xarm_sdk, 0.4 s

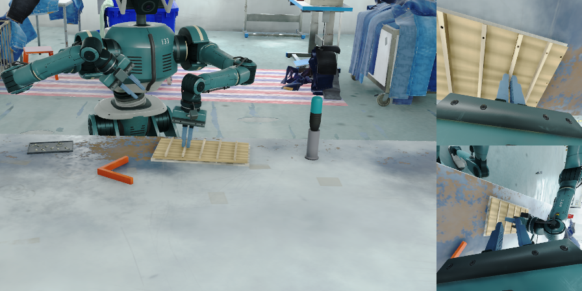R 396 -148 209, 0 71 -71, -1 71 71, 26. L 480 -8 34, -6 -8 -99, -51 -85 10, 5. Base. Camera 2124 -750 705, -83 44 -35, 46 89 3
right.set_servo_cartesian([395.7, -147.7, 209.0, 134.9, 0.3, -179.5])
right.set_gripper_position(202)
left.set_servo_cartesian([480.3, -8.3, 34.3, 174.2, 0.3, -31.2])
left.set_gripper_position(40)
base.move(0.0, 0.0, 0.0)

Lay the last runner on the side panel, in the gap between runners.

left.set_servo_cartesian([482.0, -6.3, 31.0, 174.3, 0.4, -31.1])
left.set_gripper_position(1)
base.move(0.0, -0.1, 0.0)
